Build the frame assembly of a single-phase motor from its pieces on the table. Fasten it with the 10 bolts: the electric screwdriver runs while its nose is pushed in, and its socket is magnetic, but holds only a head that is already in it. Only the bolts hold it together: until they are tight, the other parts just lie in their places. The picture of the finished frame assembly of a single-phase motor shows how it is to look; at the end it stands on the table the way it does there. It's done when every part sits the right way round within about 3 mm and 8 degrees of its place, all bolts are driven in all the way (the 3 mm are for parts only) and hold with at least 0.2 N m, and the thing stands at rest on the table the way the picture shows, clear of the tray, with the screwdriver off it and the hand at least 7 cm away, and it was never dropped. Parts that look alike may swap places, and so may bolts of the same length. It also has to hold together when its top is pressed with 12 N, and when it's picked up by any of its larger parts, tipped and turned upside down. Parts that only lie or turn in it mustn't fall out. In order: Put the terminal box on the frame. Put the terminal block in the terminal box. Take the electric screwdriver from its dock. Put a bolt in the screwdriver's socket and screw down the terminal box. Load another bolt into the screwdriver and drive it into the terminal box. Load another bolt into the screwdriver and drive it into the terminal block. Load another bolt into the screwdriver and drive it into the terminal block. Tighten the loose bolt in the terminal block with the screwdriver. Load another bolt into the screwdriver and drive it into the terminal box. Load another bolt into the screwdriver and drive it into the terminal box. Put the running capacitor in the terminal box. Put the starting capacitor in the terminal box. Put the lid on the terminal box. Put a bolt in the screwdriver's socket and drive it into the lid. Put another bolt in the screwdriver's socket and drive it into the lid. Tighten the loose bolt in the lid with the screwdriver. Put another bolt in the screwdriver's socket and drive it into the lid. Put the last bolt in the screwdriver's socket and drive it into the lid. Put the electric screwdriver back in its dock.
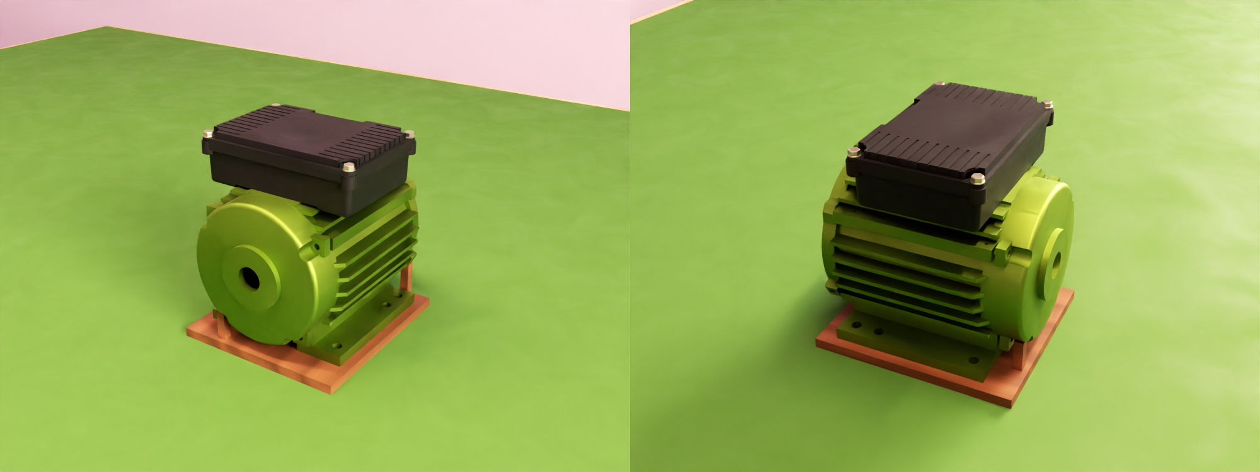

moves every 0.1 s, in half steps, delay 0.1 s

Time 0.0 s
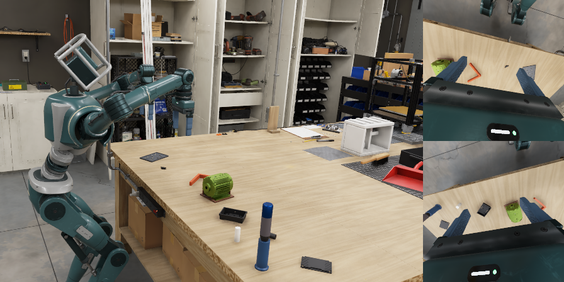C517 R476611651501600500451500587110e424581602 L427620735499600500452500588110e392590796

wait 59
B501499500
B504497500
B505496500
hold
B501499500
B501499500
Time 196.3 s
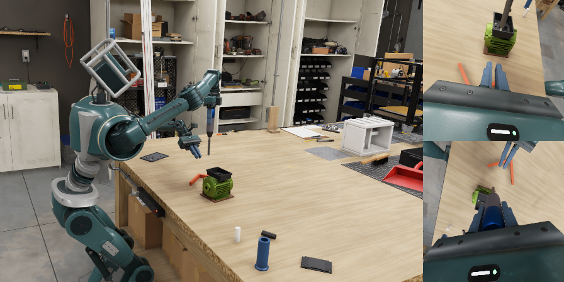C517 R510619722501600500517500599035e485580653 L491671748557557441428500431008e390641804

R557498436500452500500 L454516578522438524500
R558502438500454500500 L448518579519432529500
R543510453500464500500 L444520580515432531500
R522522472500478500500 L441522583512430534500
R508536488e506510482 L437522586508428537500
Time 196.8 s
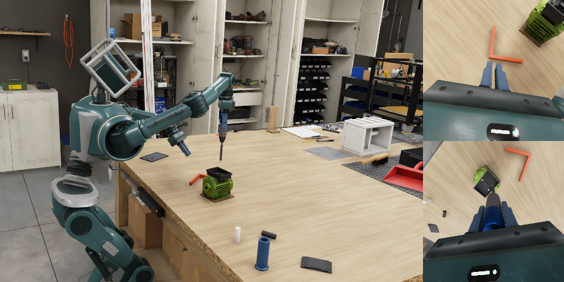C517 R520621710501600500485500599035e490584643 L478676768561578485475500403008e376629809

R501544496500496500500 L437518584503428538500e491480504
R500540498 L438516580498428537500
R500534498 L435516576494428538500
R500524500 L433516575488428538500
R498514500 L432516573483428535500
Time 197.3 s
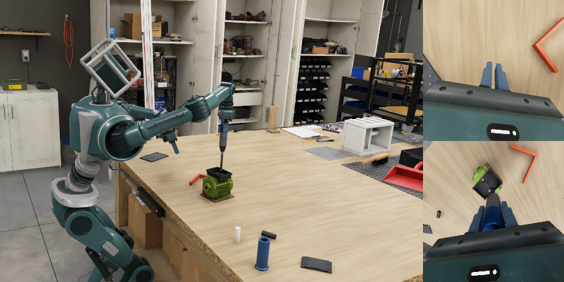C517 R521632710501600500484500599035e492587640 L461681790531594514540500408008e374626810

R498506500 L432516571481430533500
L433516566476430530500
L434514564473430525500
L436514564470430521500e470494503
L436514562467430518500
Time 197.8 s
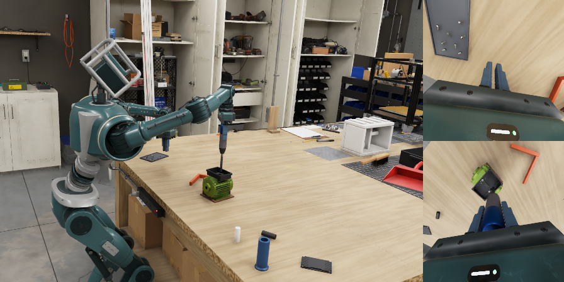C517 R521633710501600500484500599035e492588640 L443685808500600500588500452008e367625811

L441512558466430512500
L441512558465430508500
L445514557466432504500
L456524551471444500500
L470540540479460499500
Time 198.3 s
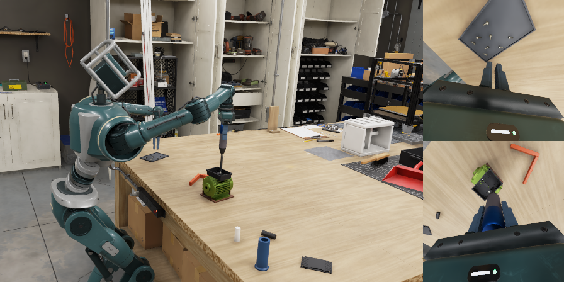C517 R521633710501600500484500599035e492588640 L427691824505594467599501516008e357627810

L483546524489476498500
L492542510496490499500
L496530501
L500520500500500500500
L500512500
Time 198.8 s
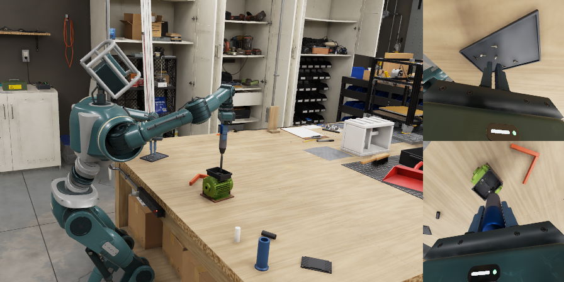C517 R521633710501600500484500599035e492588640 L425699826508593464597501523008e357629810

hold
hold
hold
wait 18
R500500500 L500502500500498500500
R502504500 L500506498
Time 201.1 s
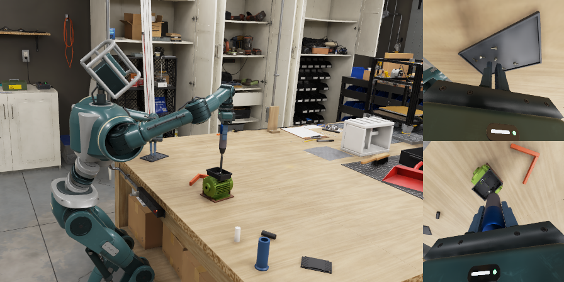C517 R521633710501600500484500599035e492588640 L426700826508593464597501524008e357630810

R502506500 L500508498500498500500
R500506500 L500508500
R498504500 L500508502
R500502500 L500508500
L500508498
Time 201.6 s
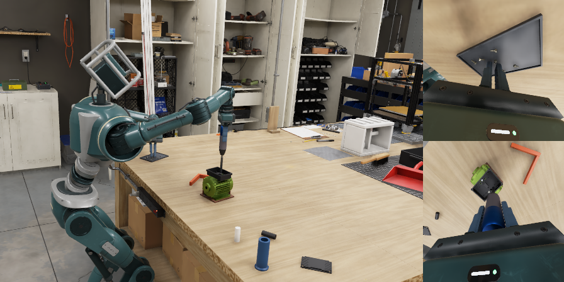C517 R521635710501600500484500599035e492589640 L426702826508593464597501524008e358630810

L500508498
L500500500
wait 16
L498500500500498500492
R500500500
R500504500
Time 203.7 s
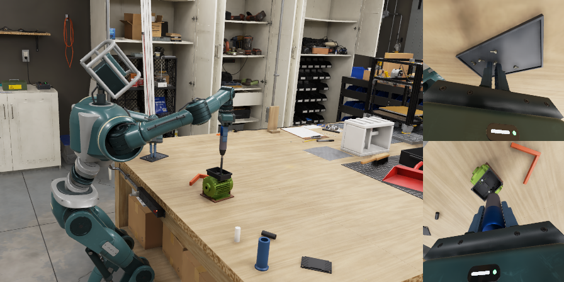C517 R521635710501600500484500599035e492589640 L426702826509593464597501525002e357630810

R500508500
R500514500
hold
hold
R500508500
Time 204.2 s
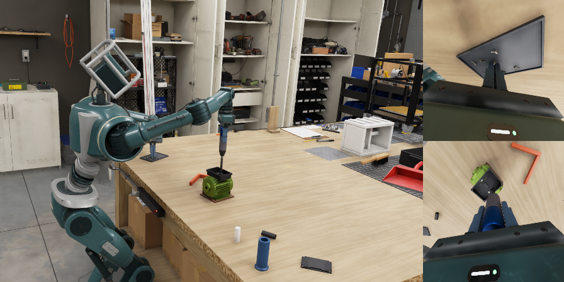C517 R521636710501600500484500599035e492589640 L425702826509593464597501525002e357630810

hold
hold
hold
hold
hold
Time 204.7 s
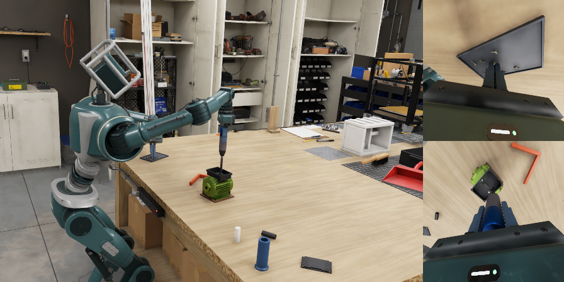C517 R521636710501600500484500599035e492589640 L425702826509593464597501525002e357630810

hold
hold
hold
R500508500
hold
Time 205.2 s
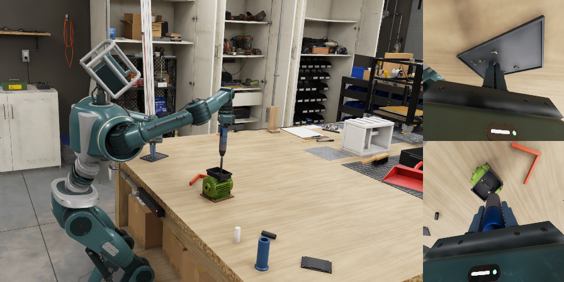C517 R521636710501600500484500599035e492589640 L425702826509593464597501525002e357630810

hold
hold
hold
L502494500
R502510500 L502478500
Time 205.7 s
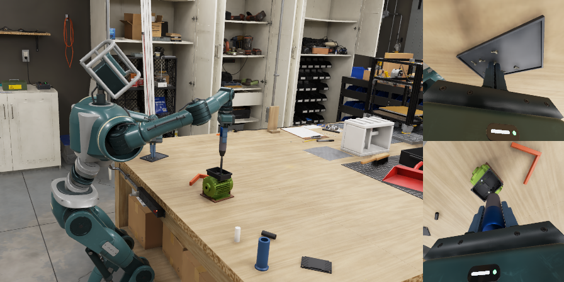C517 R521636710501600500484500599035e492590640 L425702826509593464597501525002e357630810

L504460499502502500500
L505450495504506499500
L511452487506516501500
L522460472511528504500
L537468455519544504500
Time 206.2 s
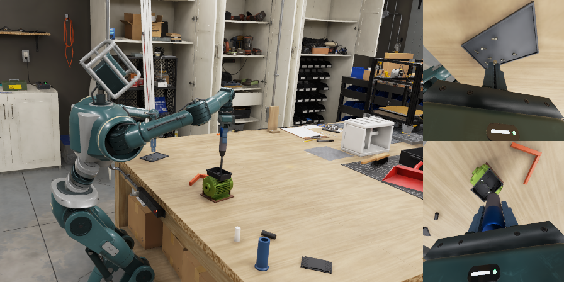C517 R521636710501600500484500599035e493590640 L427691824506594467599500517002e358627810

L547478444527558500500
L553486437530566497500
L556488432531568493500
L558488431530568489500
R502508500 L560488429527570486500
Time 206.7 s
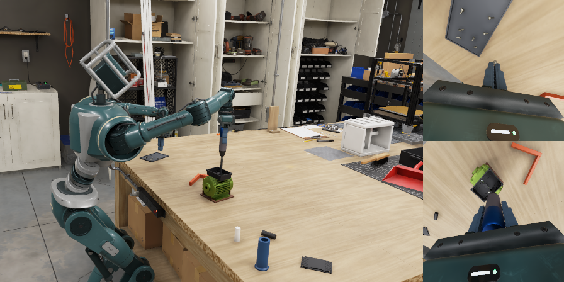C517 R521636710501600500483500599035e493590640 L442686807498600496590500456002e368627811

L562486431525570482500e540494497
L564484430523570476500
L566484430521568475500
L570484427517570474500
R502510500 L570482427512568471500
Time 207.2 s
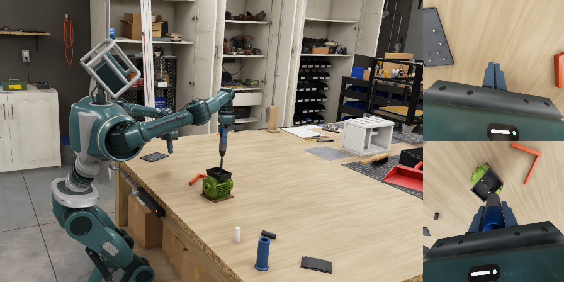C517 R521636710501600500484500599035e493590640 L458682789519598512550501413002e379626809

L569482423509568467500
L568484419505570468500e521504495
L567484417501570467500
R500510500 L567480415497570468500
L565480416491568469500
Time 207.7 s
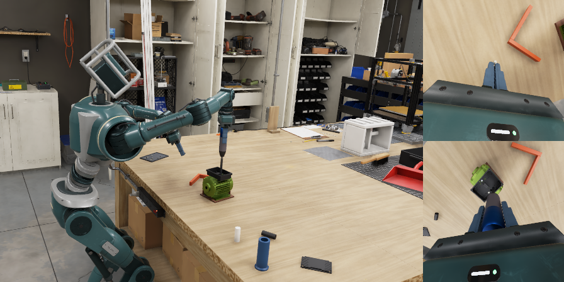C517 R521637710501600500484500599035e493590640 L479676765551585490480501402002e385629808

R502510500 L563480418487568470500
L563480416483570469500
L559480417481568471500
L551480419478562476500
L541482429480554482500
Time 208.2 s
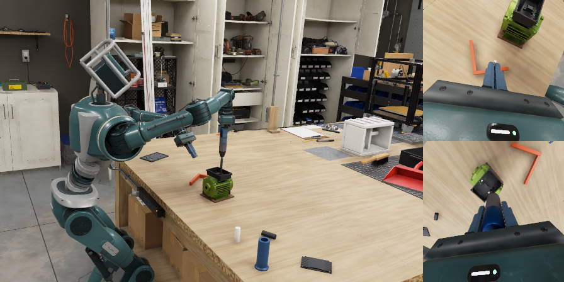C517 R521637710501600500484500599035e493590640 L493671743553569450430501428002e397636802

L531488448485540487500
L521494467490526492500
L513498483495516495500
L508498490498510498500
hold
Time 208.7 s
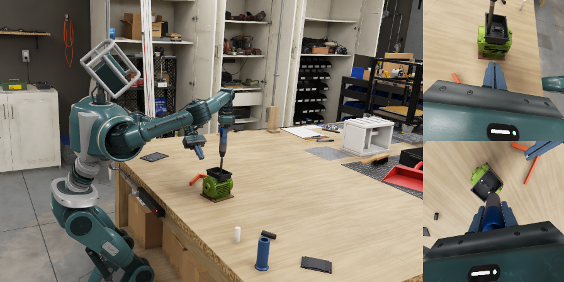C517 R521637710501600500484500599035e493590640 L499668732541558429413501451002e405642796

hold
hold
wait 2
R502500500
R502484500
R500460500
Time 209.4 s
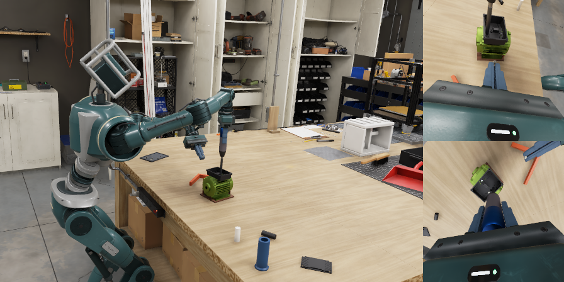C517 R521636710501600500484500599035e493589640 L499668732540558429412501452002e406641796

R500426500
R490418510
R476434530
R458458550
R439476567
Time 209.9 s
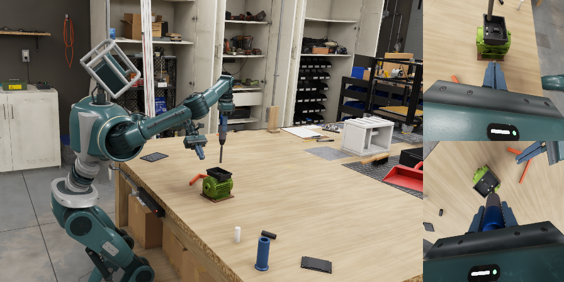C517 R518620714501600500484500599035e488583647 L499668732540558429412501452002e406641796

R432488571
R437492566e477488550
R448492553
R465494537
R479496523
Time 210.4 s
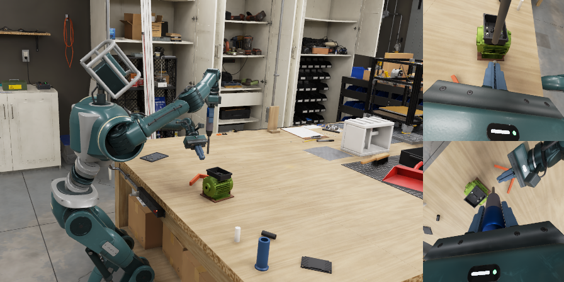C517 R502618730501600500484500599035e483581659 L499668732540558429412501452002e406642796

R487496515
R492496510
hold
hold
hold
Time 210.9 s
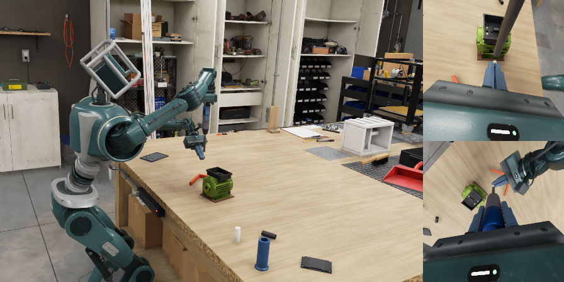C517 R500617733501600500484500599035e482580661 L499668732540558429412501452002e406642796

hold
hold
hold
hold
R500498500
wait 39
R498504498
R496516499
R494520499
R496516499
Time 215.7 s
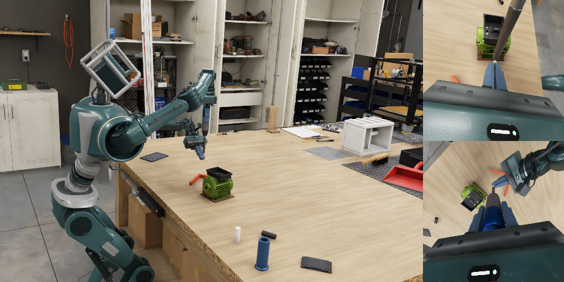C517 R499621733501600500484500599035e483581660 L499668732540558429412501452002e406642796

R498510498 L500498500
R500508500
R500504500500530500500
R500502500500578500500e493488497
R500500498500590500500
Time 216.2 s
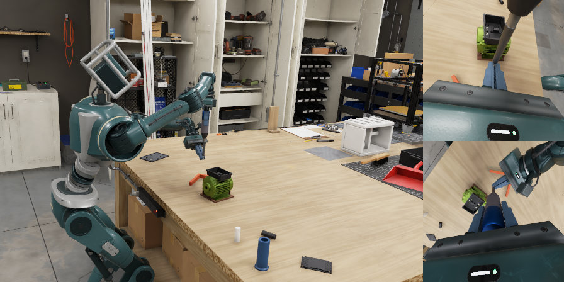C517 R499623733501600500510500600035e484581660 L499668732540558429412500452002e406641796

R500500498500570500500
R500500500500510500500
R498498500500440500500
R498496502500396500500e505510503
R498496500500384500500
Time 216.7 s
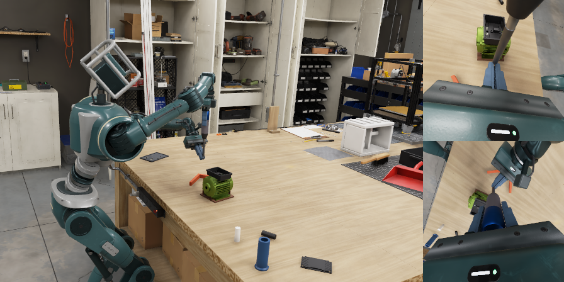C517 R499623733502600500486500599035e484582659 L499667732539558428412500452000e406641796

R500496500498384502500
R500498500500384502500
R498498502502442500500
R498498498500536500500e495490497
R500498500500598500500
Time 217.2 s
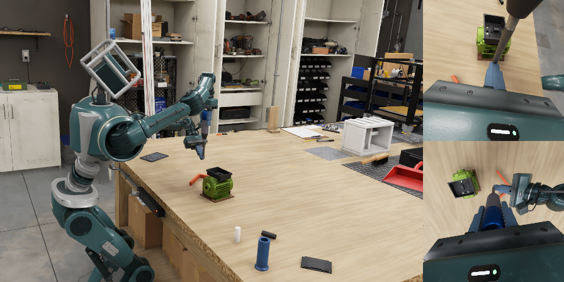C517 R499623733501600500444500583035e485584660 L499668732540558429412501452000e406641796

R500498500500616500500
R500498500500618502500
R500498498500618500500e489482496
R498496498500588500500
R500494500500542500500
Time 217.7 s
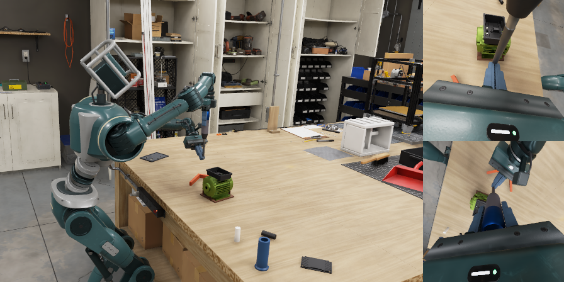C517 R499623733501600499542500591035e483580660 L499668732540558429412501452002e406642796

hold
R500496500
hold
hold
hold
hold
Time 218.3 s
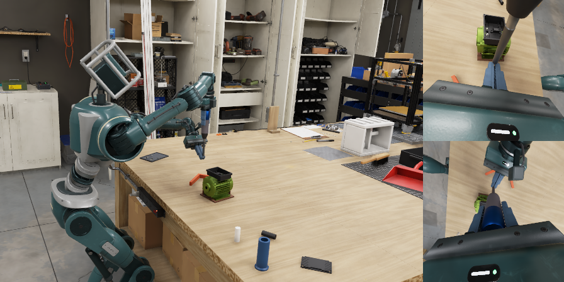C517 R499623733501600499543500590035e482580660 L499667732540558429412501452002e406642796

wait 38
L500502500500500500514
L500502500500500500508
hold
hold
hold
hold
R500494498 L497500505
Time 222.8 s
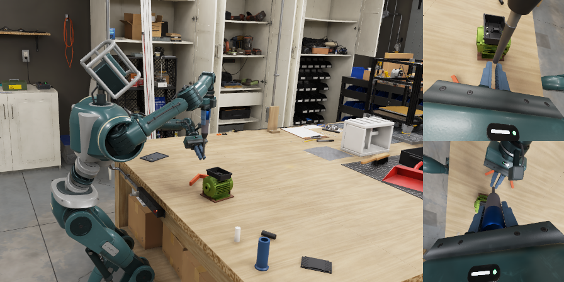C517 R499623733501600500543500590035e482580660 L499668732540558429412500452009e406642796

R501482496500498500500 L490502519
R508476482500490500500 L478506538502494502500
R521482456500476500500 L464512559509484504500
R536492430502464500500 L452518577515470511500
R544496414500456500500 L446518586520458516500e422456546
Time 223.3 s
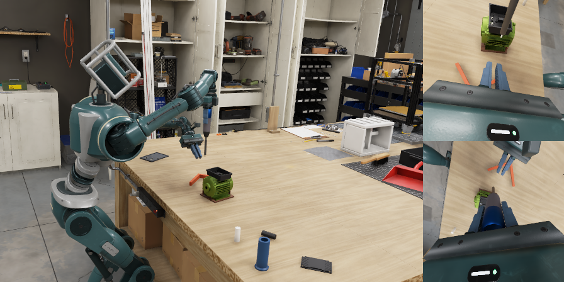C517 R505619722501600501524499597035e485579652 L491671747547565441421500438009e395639802

R544498412500452500500e520506424 L438520590521450522500
R544498412500452500500 L433520595522446524500
R539500419500456500500 L429520596520446526500
R529506436498466500500 L430520592517446529500
R517516459498478500500 L430520592513444532500
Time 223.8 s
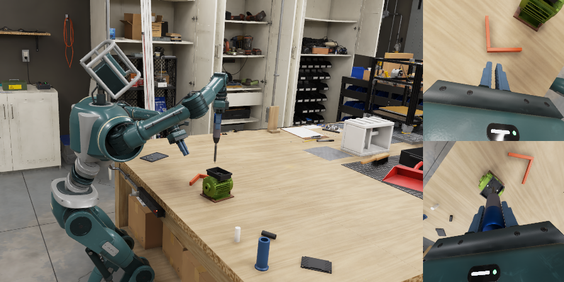C517 R515621702501600500486500599035e489583633 L473677772549585479461500408009e376628810

R506530482500490500500 L430518590509446533500
R501540496 L430516590507446531500
R498538500 L428516590506446534500
R498530502 L428516588502446534500
R500518500 L426516589497446533500
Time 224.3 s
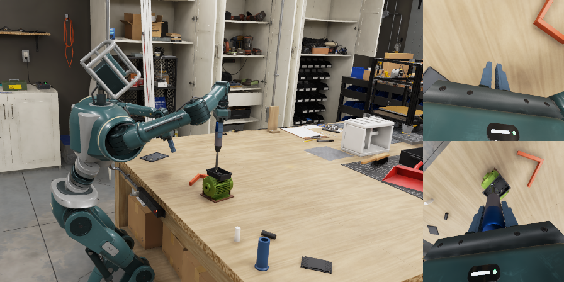C517 R515629701501600500484500599035e491587629 L456681795529596502505500400009e366625811

R500510500 L423514585495446532500
L422514583491446533500e480490501
Re498494500 L424516581489446531500
L424518581484446530500
L427520576481448527500
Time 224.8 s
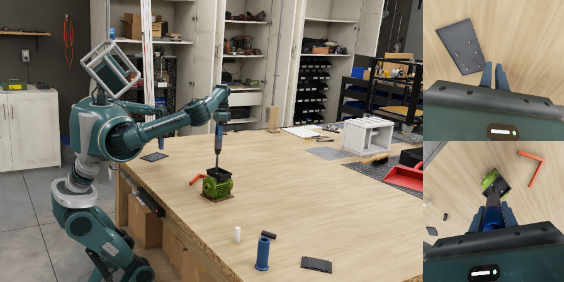C517 R515631700501600500484500599035e492587629 L434685818499600499553500415009e360623811

L432520573481448525500
L441526565482454520500
L457540545487468515500
L474548529492480510500
L491544514497490503500
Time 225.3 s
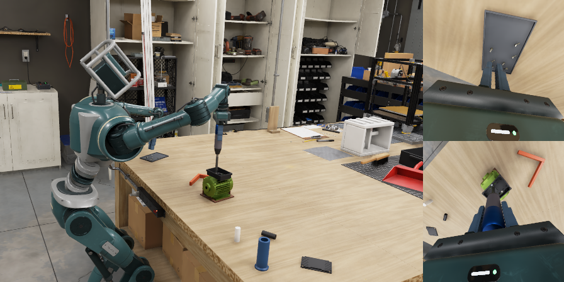C517 R515631701501600500484500599035e492587629 L421694832486597482579500439009e361626811

L498536509
L501522504
L500512500
L500504500
hold
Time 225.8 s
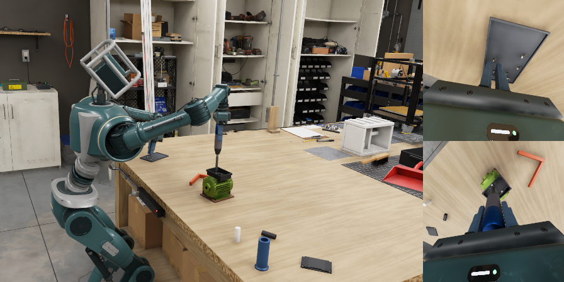C517 R515631701501600500484500599035e492587629 L420700833486597481580500440009e363628810

hold
hold
hold
hold
hold
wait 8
